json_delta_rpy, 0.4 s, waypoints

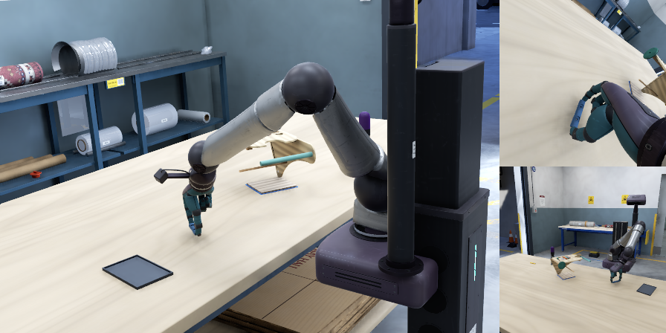R 498 160 31, 0 0 -100, 82 -57 0, 41, tips 15 9 124, 16 85 125, 7 45 63, -10 43 56, -22 42 51. Base. Camera -555 1250 622, 60 -75 -28, -79 -60 -6

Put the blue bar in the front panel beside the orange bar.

{"arm": {"position": {"x": 31.7, "y": -116.4, "z": 104.6}, "rotation": {"roll": 0.1, "pitch": 0.1, "yaw": -26.9}, "grip": 0.26, "thumb": {"thumb_x": 0.8, "thumb_y": 4.0, "thumb_z": 0.0}, "index": {"index_x": 0.3, "index_y": -4.6, "index_z": 0.0}, "middle": {"middle_x": 0.0, "middle_y": -0.1, "middle_z": -0.1}, "ring": {"ring_x": 0.2, "ring_y": -0.3, "ring_z": 0.0}, "little": {"little_x": 0.4, "little_y": 0.0, "little_z": 0.0}}, "base": {"forward": -0.2, "left": -0.2, "turn_left": 0.0}}
